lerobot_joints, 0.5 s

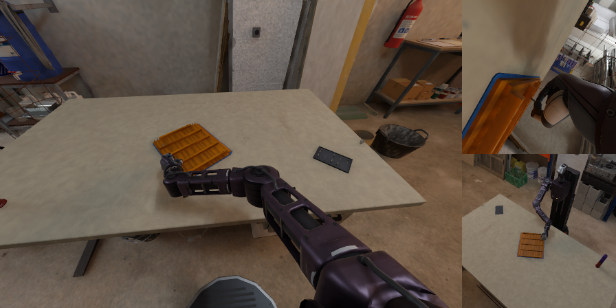R joints 66 -5 -98 70 -8 -56 12, 603 176 41, 90 -30 -32, 28 95 -9, 0, tips 16 35 90, 16 45 91, 5 37 56, -8 35 50, -18 34 46. Torso joints 569. Base. Head -5 45. Camera 132 -8 532, 70 -6 -71, -9 -100 0
{"j1.pos": 65.8, "j2.pos": -4.9, "j3.pos": -98.4, "j4.pos": 70.0, "j5.pos": -8.0, "j6.pos": -56.1, "j7.pos": 11.7, "grip.pos": 0, "thumb_x.pos": 15.9, "thumb_y.pos": 34.7, "thumb_z.pos": 90.3, "index_x.pos": 16.0, "index_y.pos": 45.0, "index_z.pos": 91.3, "middle_x.pos": 5.4, "middle_y.pos": 37.3, "middle_z.pos": 55.7, "ring_x.pos": -8.1, "ring_y.pos": 35.4, "ring_z.pos": 50.2, "little_x.pos": -18.3, "little_y.pos": 34.1, "little_z.pos": 45.6, "t1.pos": 569.2, "forward.pos": 0.0, "left.pos": 0.0, "turn_left.pos": 0.0, "pan.pos": -5.2, "tilt.pos": 45.5}

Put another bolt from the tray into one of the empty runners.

{"j1.pos": 65.6, "j2.pos": -5.2, "j3.pos": -98.4, "j4.pos": 69.3, "j5.pos": -8.3, "j6.pos": -55.7, "j7.pos": 11.8, "grip.pos": 0, "thumb_x.pos": 14.9, "thumb_y.pos": 36.7, "thumb_z.pos": 89.2, "index_x.pos": 16.3, "index_y.pos": 43.0, "index_z.pos": 90.4, "middle_x.pos": 5.4, "middle_y.pos": 37.3, "middle_z.pos": 55.8, "ring_x.pos": -8.2, "ring_y.pos": 34.9, "ring_z.pos": 49.9, "little_x.pos": -18.2, "little_y.pos": 34.1, "little_z.pos": 45.6, "t1.pos": 569.2, "forward.pos": 0.0, "left.pos": 0.0, "turn_left.pos": 0.0, "pan.pos": -5.2, "tilt.pos": 45.5}
